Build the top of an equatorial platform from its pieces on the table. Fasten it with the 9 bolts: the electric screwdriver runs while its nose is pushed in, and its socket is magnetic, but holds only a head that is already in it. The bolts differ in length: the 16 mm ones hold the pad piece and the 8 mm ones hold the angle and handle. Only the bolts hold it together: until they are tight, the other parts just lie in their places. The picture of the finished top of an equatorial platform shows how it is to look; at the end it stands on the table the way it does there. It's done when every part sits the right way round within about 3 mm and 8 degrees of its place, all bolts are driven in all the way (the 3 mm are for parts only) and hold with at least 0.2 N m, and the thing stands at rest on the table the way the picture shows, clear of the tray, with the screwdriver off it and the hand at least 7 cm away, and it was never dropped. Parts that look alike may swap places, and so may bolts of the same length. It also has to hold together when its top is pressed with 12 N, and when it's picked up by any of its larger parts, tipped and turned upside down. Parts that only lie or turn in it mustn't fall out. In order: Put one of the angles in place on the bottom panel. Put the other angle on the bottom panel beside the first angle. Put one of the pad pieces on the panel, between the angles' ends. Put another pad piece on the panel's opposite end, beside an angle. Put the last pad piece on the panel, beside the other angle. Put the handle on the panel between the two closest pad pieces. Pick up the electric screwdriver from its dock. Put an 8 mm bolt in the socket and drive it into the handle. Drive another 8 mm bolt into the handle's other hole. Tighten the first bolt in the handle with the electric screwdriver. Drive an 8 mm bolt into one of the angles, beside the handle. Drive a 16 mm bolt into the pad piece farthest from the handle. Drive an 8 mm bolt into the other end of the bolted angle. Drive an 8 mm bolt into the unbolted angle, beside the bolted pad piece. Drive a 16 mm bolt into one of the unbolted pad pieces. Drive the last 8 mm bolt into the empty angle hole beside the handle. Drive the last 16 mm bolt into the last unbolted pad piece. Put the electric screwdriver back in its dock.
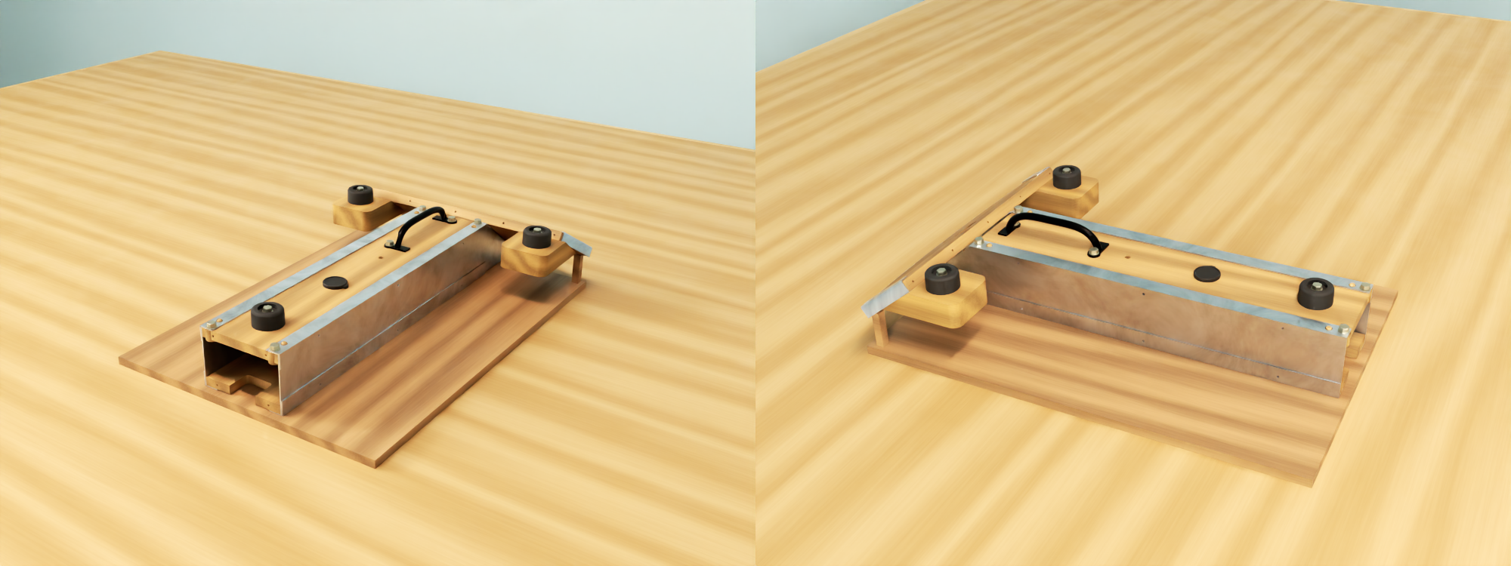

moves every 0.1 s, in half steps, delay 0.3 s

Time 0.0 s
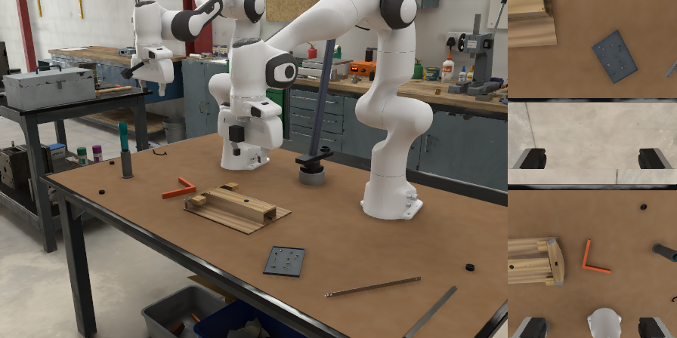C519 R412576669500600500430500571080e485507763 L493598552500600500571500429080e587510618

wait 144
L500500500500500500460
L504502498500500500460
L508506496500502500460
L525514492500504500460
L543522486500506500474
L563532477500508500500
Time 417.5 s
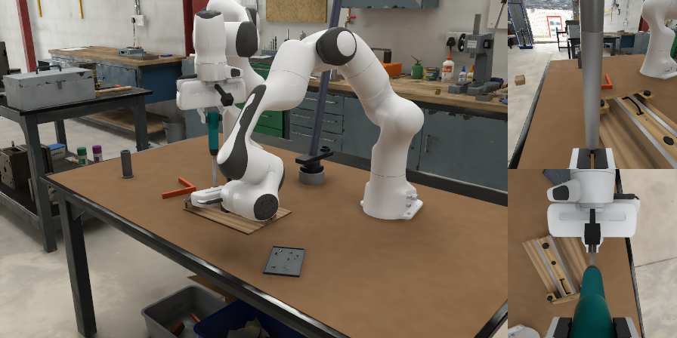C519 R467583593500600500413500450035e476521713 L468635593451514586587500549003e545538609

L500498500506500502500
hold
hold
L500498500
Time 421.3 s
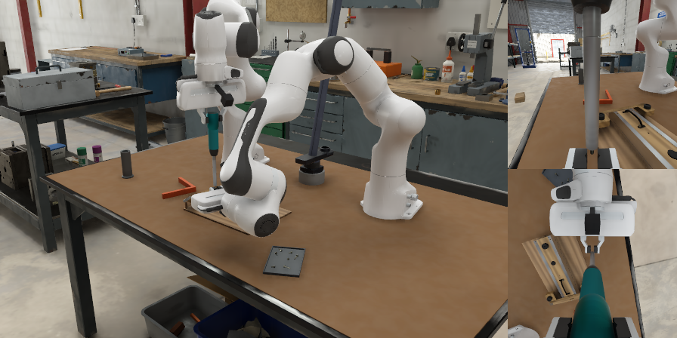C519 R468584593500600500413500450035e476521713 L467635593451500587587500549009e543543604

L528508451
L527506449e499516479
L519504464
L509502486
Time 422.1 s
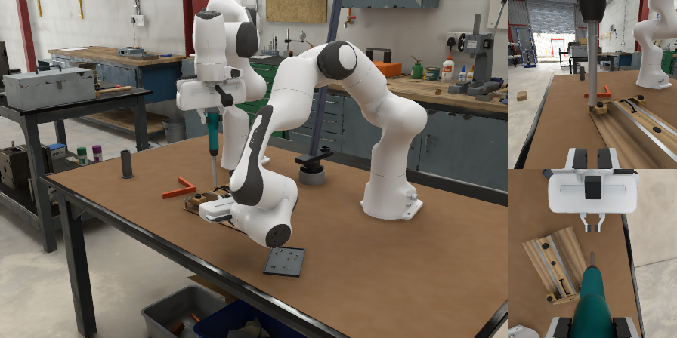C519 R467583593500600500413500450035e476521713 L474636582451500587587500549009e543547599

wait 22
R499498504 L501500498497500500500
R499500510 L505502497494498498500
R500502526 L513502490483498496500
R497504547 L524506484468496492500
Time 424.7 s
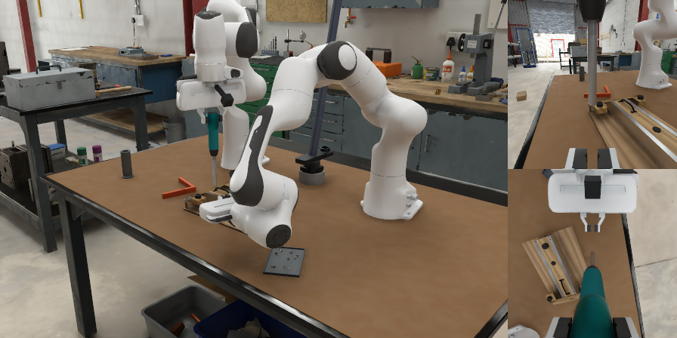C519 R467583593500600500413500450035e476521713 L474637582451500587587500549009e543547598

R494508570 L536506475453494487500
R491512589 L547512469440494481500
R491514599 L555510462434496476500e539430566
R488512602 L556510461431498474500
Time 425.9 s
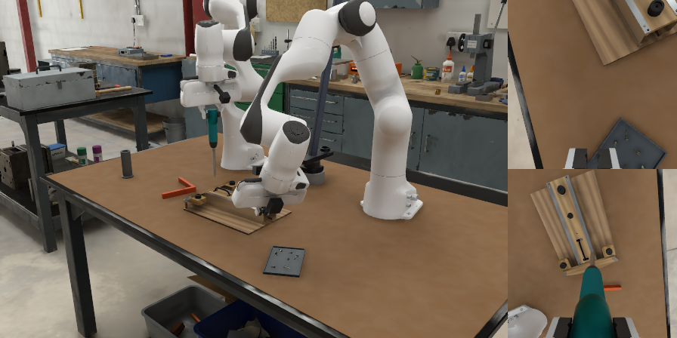C519 R463592643501600499413500450035e478506756 L503642562475592530591512540009e561520624

R499538517 L518544484478504482500e452538533
R501534506 L509554492489502491500
R502528501 L504558498495500496500
R501520498 L502558501
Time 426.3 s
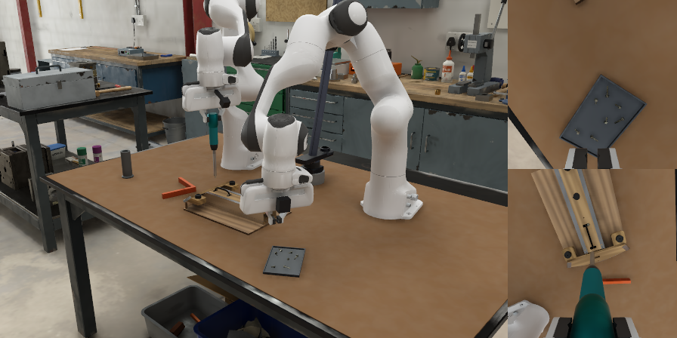C519 R463599654501600500413500450035e477507766 L511648556499600502594501534009e555524635

R500510497 L500554503
R500504500 L500544500
L500532500
L500520500
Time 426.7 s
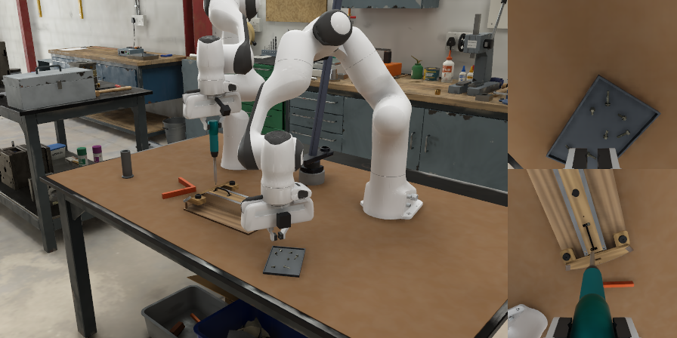C519 R463604654501600500413501450035e477507764 L512660556500600500594500534009e547531633

L500510500
hold
hold
hold
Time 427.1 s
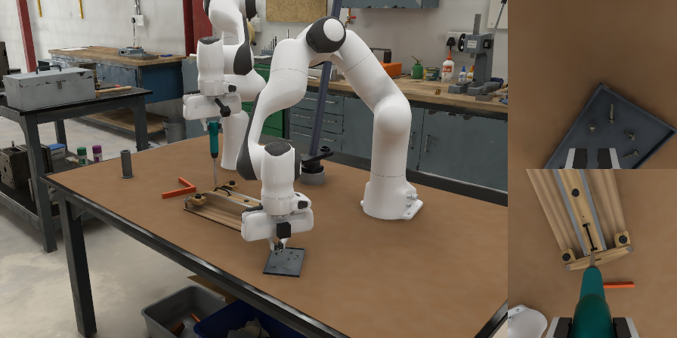C519 R463604654501600500413501450035e477507764 L512665556500600500594500534009e544534632

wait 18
R503498497 L500502500
R505498497 L500508500
R504504498 L498516499500502500500
R502510501 L498522499498504499500
R500512500 L500520500
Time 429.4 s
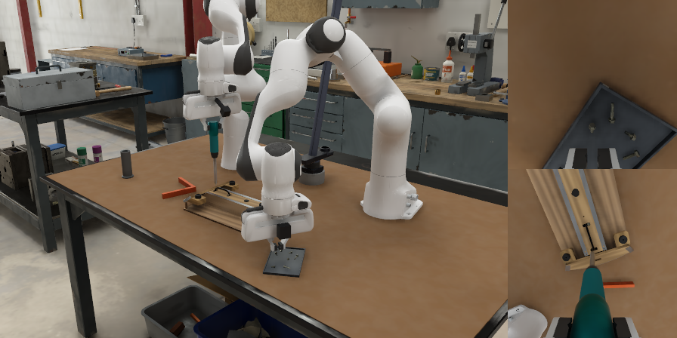C519 R463604654501600500413501450035e477507763 L512665556500600500594500534009e544534632

R501510498 L501514498
R501508498 L500508497
R500506500 L500506500
hold
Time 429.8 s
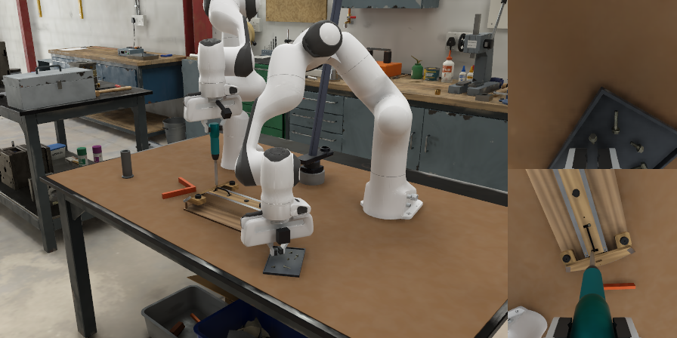C519 R464607654501600500413500450035e477506762 L512670555501600499595499532009e541537631

hold
hold
hold
hold
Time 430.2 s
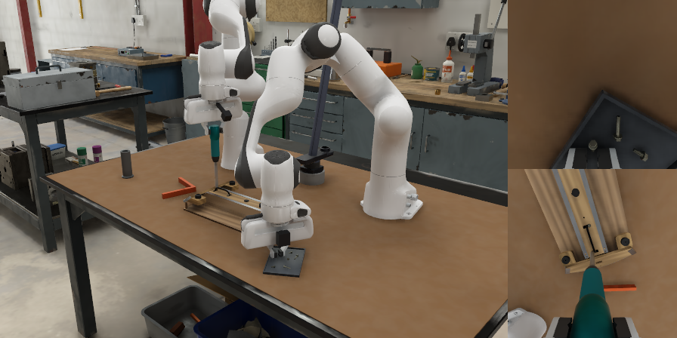C519 R464608654501600500413501450035e477506761 L512671555501600499595499532009e541538630

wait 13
R500500500 L500498500
R499502502
R499502502
R500500500
hold
R498498499
hold
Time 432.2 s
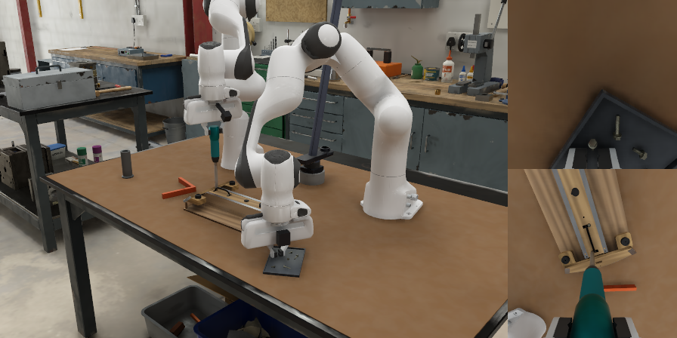C519 R464608654501600500413501450035e477506761 L512670555501600499595499532009e541538630

R497498500
R499500502
R500502500
R500502500
hold
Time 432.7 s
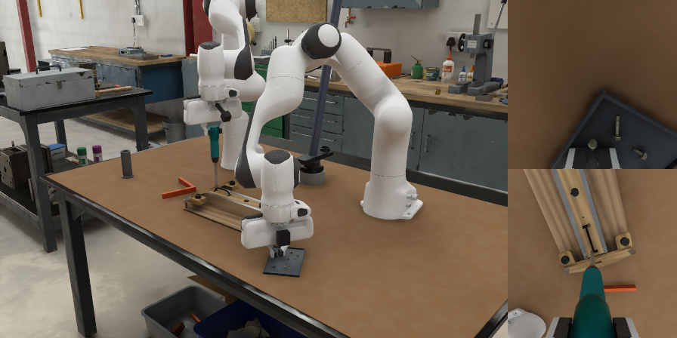C519 R463608654501600500413501450035e477506761 L512670555501600499595499532009e541538630

hold
hold
hold
hold
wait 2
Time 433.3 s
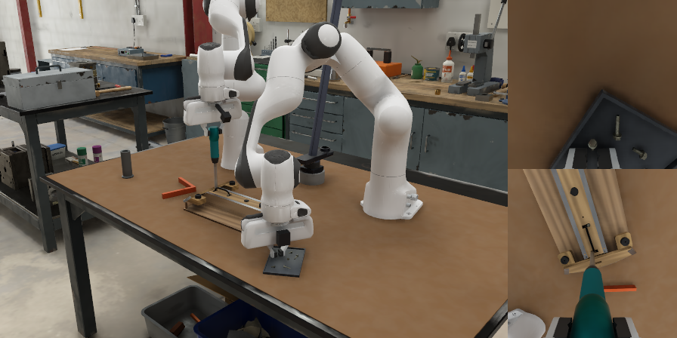C519 R463609654501600500413501450035e477506761 L512670555501600499595499532009e541538630

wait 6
L500500500500500500491
R501498498
hold
hold
hold
hold
hold
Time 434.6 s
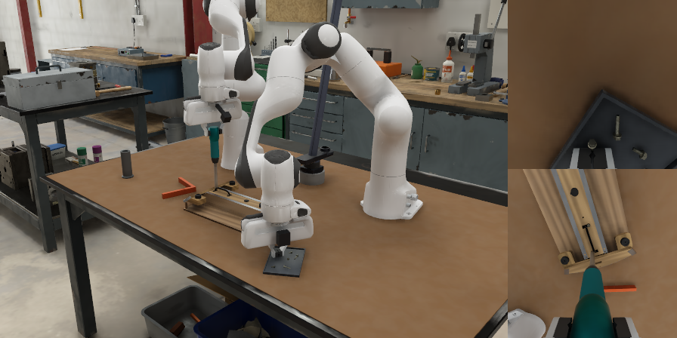C519 R463609654501600500413501450035e477506761 L512670555501600499595499532002e541538630

hold
hold
hold
hold
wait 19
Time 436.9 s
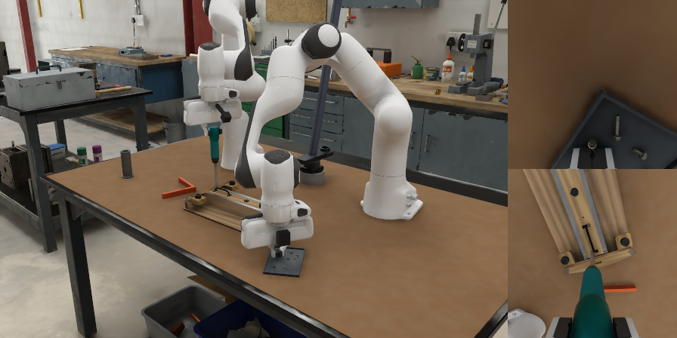C519 R463609654501600500413501450035e477506761 L512670555501600499595499532002e541538630

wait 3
R500500500 L500498500
R502504501 L500496500
R502508501 L500492500
R502508501 L500482500
R500510500 L500468500e515482513
L500452500
L500436503
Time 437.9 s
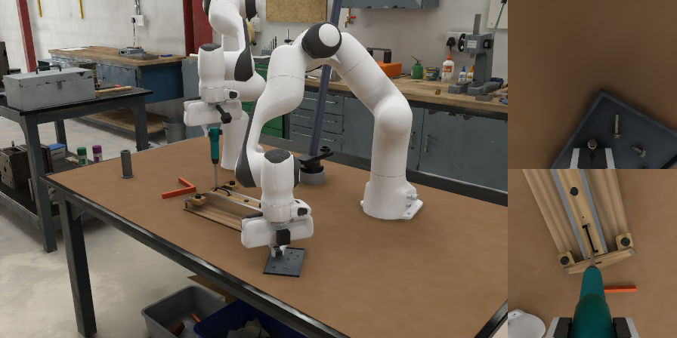C519 R464610654500600500413500450035e477506760 L512669555501600499595499532002e542536631

L497420503502500501500
R502508501 L494418508506500502500
L484428510514498509500e554456498
L472444518523494516500
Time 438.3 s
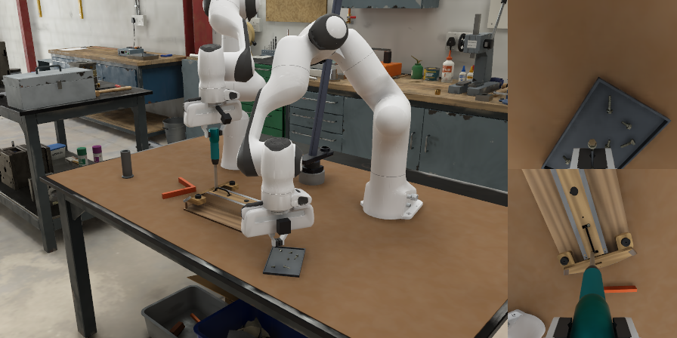C519 R463610654500600500413501450035e477506760 L512658556500600499595500532002e550528634

L454462530538492526500
L440474538552492535500
L429482545560490540500
L422486550568490541500e473524451
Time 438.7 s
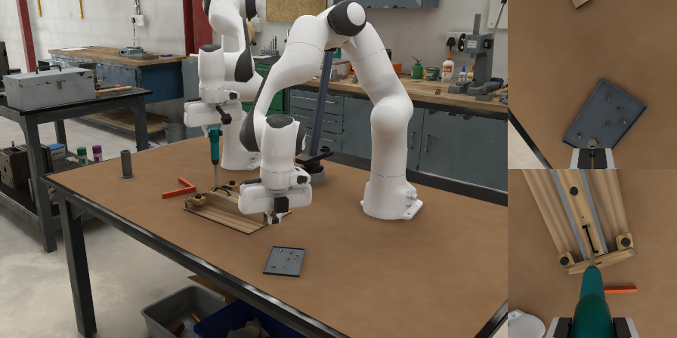C519 R464610654500600500413500450035e477506760 L509645558494599508594503534002e558521633

L422490550574492536500
R500508500 L423490548575494531500
L428490546574496527500
L433492549566498524500
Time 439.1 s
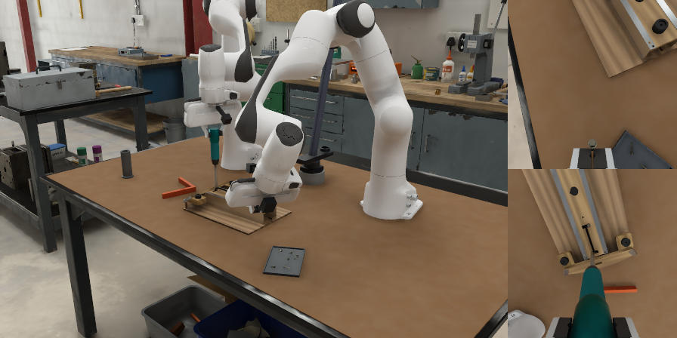C519 R464610654500600500413500450035e477506760 L494641567468584545589511543002e559522623

L445494548551500517500
R502508501 L454496543537500512500
L468498536520500507500e483522496
L482502524
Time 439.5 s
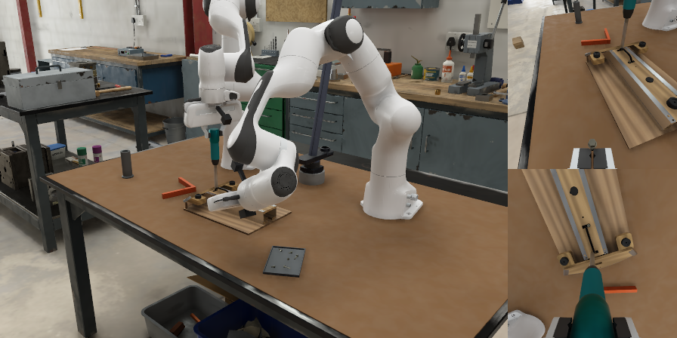C519 R464611654500600500413500450035e477506760 L479639578455545577587503549002e549533611

L490502515
L496504505
hold
hold
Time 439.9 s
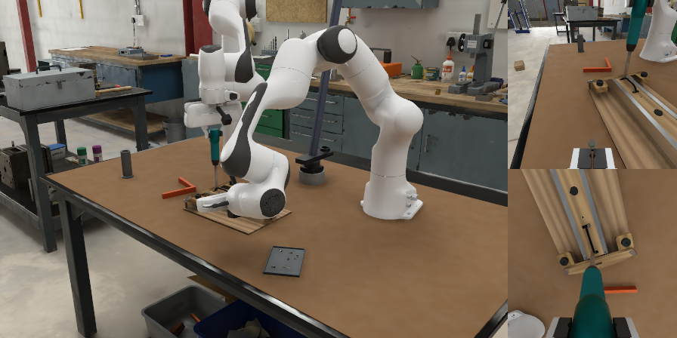C519 R464611654500600500413500450035e477506759 L472638586453529583587500549002e545537609

hold
hold
L500500500
hold
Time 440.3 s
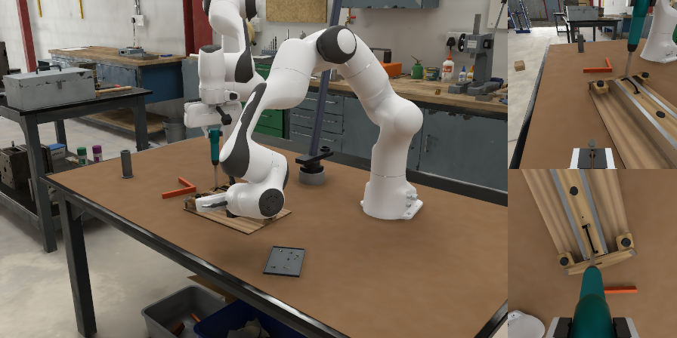C519 R464611654500600500413500450035e477506760 L472638586453529583587500549002e545537610

hold
hold
hold
hold
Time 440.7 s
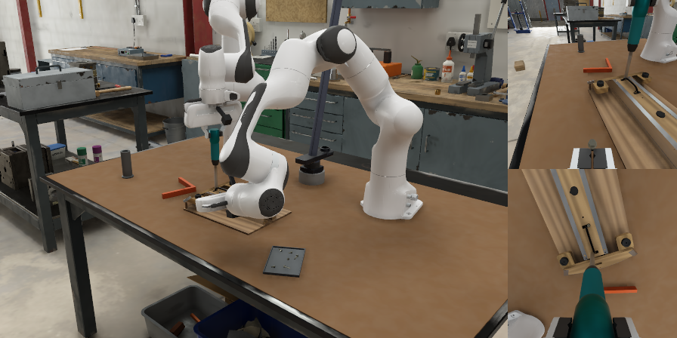C519 R464611654500600500414500449035e477506759 L472638586453529583587500550002e545537610

hold
hold
hold
hold
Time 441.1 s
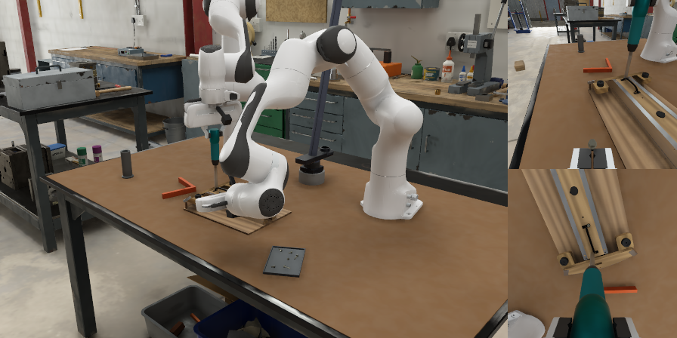C519 R464611654500600500413500450035e477506759 L472638586453529583587500550002e545537610

hold
hold
hold
hold
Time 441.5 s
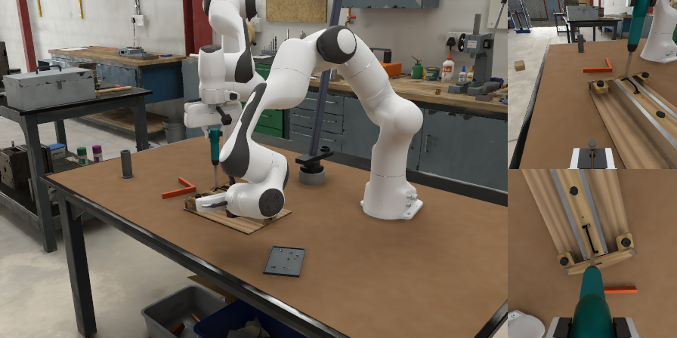C519 R464611654500600500413500450035e477506759 L472638586453529583587500550002e545537610

hold
hold
hold
hold
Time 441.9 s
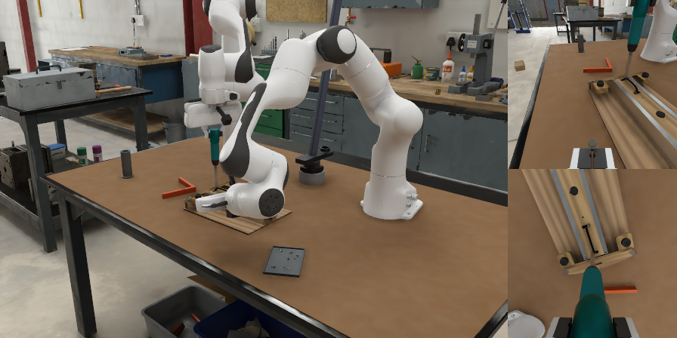C519 R464611654500600500413500450035e477506759 L472638586453529583587500550002e545537610

hold
R500504503500498500500
R500502503500496500500
R499500502500494500500
